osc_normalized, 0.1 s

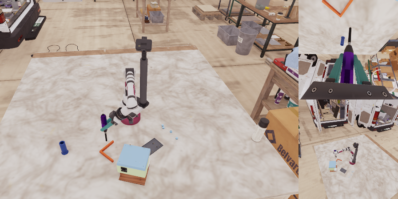R 429 149 343, 39 -59 -70, 84 55 0, 31. Camera 1042 869 1292, -65 -43 -63, -57 82 3

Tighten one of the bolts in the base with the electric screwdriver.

[-0.071, 0.126, 0.024, 0.001, 0.004, 0.059, 1.00]
